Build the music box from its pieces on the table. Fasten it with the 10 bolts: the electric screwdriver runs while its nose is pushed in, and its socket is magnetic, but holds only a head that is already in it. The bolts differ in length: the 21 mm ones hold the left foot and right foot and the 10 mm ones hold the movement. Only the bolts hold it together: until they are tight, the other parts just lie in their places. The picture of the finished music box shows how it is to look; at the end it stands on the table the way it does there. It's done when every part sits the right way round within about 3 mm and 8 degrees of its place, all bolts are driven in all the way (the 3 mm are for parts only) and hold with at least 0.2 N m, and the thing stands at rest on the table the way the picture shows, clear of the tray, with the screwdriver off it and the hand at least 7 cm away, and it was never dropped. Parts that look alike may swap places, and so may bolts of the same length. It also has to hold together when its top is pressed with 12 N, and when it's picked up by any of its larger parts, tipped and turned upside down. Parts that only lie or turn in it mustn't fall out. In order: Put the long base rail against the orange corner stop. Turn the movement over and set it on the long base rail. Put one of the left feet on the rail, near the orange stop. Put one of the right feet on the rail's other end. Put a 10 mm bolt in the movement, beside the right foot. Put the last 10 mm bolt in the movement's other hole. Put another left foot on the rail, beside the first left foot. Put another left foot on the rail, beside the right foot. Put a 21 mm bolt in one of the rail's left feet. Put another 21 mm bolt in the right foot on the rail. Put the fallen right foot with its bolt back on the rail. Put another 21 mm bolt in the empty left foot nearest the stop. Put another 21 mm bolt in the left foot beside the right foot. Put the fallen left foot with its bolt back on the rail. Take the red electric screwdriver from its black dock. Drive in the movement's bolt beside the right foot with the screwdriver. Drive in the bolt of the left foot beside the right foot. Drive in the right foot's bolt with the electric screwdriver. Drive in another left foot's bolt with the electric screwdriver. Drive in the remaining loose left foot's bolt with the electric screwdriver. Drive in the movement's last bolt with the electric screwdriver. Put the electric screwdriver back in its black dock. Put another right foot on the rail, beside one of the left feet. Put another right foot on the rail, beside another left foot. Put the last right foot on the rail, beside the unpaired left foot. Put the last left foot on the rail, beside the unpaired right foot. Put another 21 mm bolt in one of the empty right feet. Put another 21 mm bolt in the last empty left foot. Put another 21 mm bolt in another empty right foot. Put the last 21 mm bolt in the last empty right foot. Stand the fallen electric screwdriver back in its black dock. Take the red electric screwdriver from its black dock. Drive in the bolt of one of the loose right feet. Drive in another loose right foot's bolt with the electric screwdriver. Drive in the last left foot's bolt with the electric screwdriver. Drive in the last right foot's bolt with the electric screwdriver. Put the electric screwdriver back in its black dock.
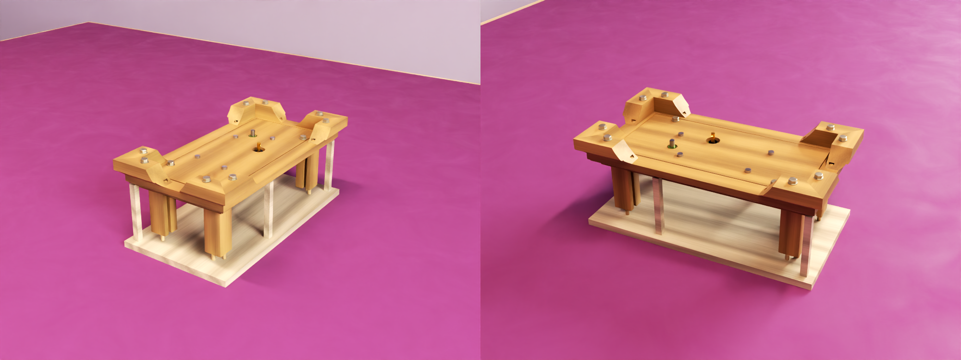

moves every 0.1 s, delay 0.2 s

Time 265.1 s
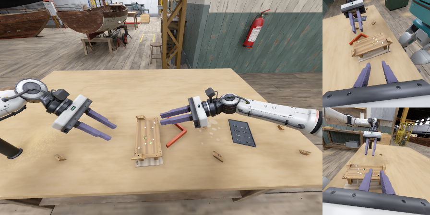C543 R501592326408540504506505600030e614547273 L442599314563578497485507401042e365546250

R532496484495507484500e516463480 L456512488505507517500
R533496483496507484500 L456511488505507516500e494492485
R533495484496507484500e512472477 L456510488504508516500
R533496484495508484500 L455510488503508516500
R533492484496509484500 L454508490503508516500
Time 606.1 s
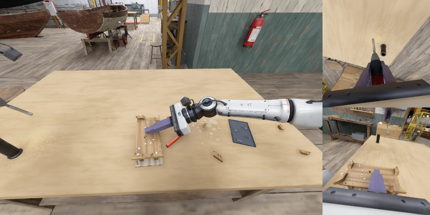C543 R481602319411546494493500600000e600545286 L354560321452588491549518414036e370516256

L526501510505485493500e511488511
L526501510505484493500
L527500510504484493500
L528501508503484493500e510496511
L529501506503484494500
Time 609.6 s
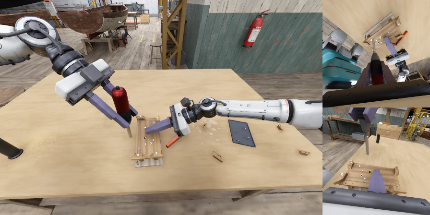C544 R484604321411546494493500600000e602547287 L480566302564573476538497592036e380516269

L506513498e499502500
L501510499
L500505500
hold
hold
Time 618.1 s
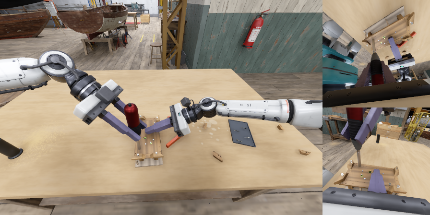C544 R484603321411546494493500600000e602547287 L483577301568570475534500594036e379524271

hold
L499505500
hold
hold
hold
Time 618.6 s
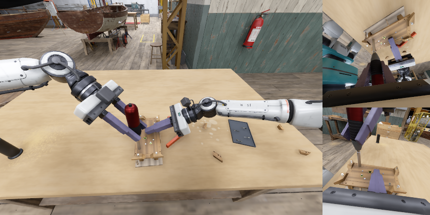C544 R484603321411546494493500600000e602547287 L483577301567570475534500594036e379524271

hold
Le498512501
L500505500
L499506500
L499506500
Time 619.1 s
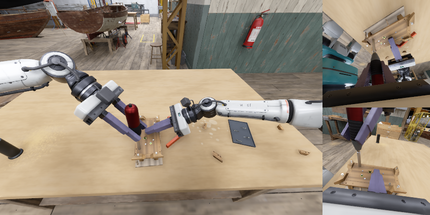C544 R484603321411546494493500600000e602547287 L483578301567570475534500594036e379527272

hold
L500506500
L500507500
hold
hold
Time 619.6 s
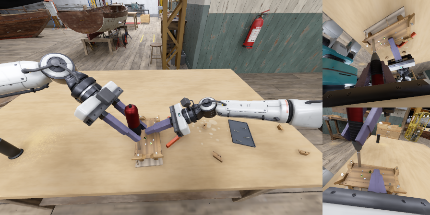C544 R484604321411546494493500600000e602547287 L483578301567570476534500594036e378528271

hold
hold
hold
Le499511501
hold
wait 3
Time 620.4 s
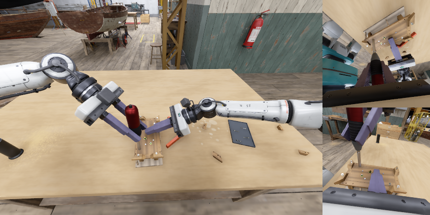C544 R484604321411546494493500600000e602547287 L483578301567570476534500594036e378530272

hold
hold
hold
hold
hold
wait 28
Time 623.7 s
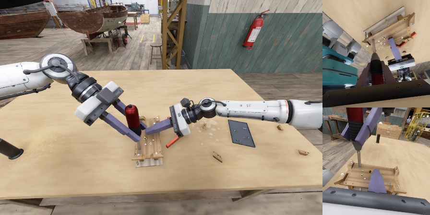C544 R484604321411546494493500600000e602547287 L483578301567570475534500594036e378530272

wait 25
L500505500
L500502500
L500499500
L500497500
L499495500
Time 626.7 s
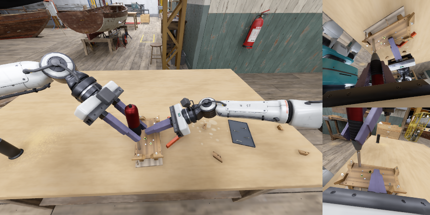C544 R484604321411546494493500600000e602547287 L483577301567570475534500594036e378530272

L499492500
L499489500
L500491501
L502491501
L504488499
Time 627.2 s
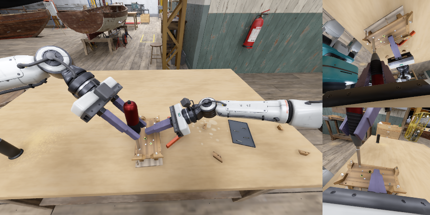C544 R484604321411546494493500600000e602547287 L483574301567570475534500594036e378528271

L510487496
L520490493
L528494490
L531497488500500499500
L527499490500499499500
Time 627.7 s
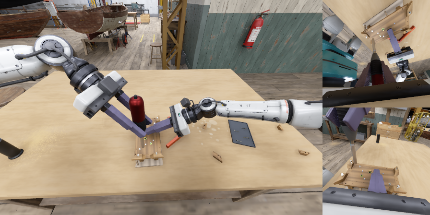C544 R484604321411546494493500600000e602547287 L491569298567570475534500594036e382525275

L518501493
L509500497
hold
L500499500
hold
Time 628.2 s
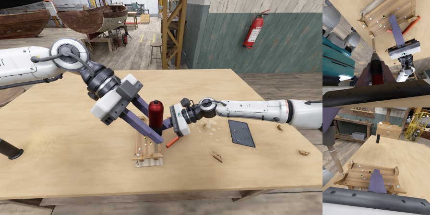C544 R484604321411546494493500600000e602547287 L500569294568570476533500594036e386524279

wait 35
L500500501
L500501501
hold
L499501500
L499502500
hold
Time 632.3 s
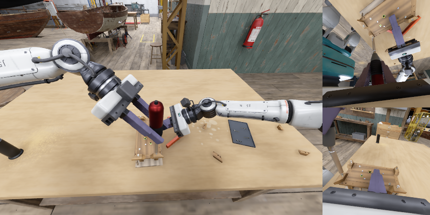C544 R484604321411546494493500600000e602547287 L500569294568570476533500594036e386524279

L500501500
L500502500
hold
L500501501
L500502501
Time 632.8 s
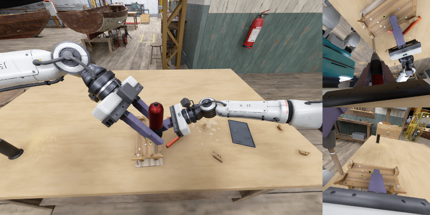C544 R484604321411546494493500600000e602547287 L500571294568570476533500594036e386525279

hold
L499501500
L499501500
hold
L500500500
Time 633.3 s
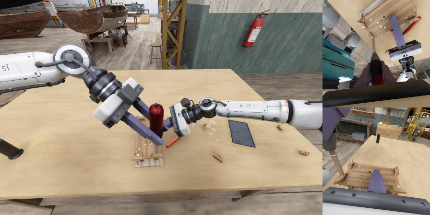C544 R484604321411546494493500600000e602547287 L500572294568570476533500594036e386525279

hold
hold
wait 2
L500501501
L500503501
L500505501
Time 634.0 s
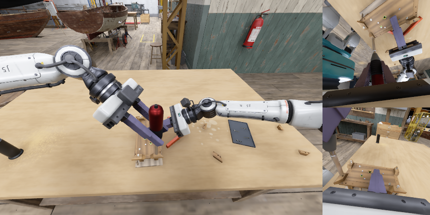C544 R484604321411546494493500600000e602547287 L500572294568570476533500594036e386525279

L500505500
L500504500
hold
L500504501
hold
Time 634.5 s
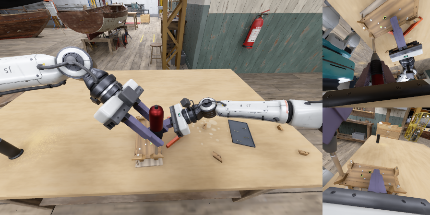C544 R484604321411546494493500600000e602547287 L500573294568570476533500594036e386525279

hold
L500504500
hold
hold
hold
